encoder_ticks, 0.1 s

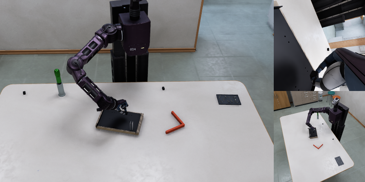R joints 74 54 -107 90 -43 61 30, 405 -150 88, 23 47 -85, -87 50 5, 3, tips 13 28 104, 13 51 105, 6 37 56, -8 36 50, -18 34 45. Torso joints 689. Base. Camera 1599 -385 1328, -73 19 -66, 24 97 1
2894,2658,826,3068,1555,2746,2395,3,13,28,104,13,51,105,6,37,56,-8,36,50,-18,34,45,689,0,0,2048

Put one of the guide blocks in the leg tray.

2845,2654,879,3014,1600,2758,2254,0,13,32,103,14,49,104,6,37,56,-9,36,49,-18,34,45,689,0,0,2048
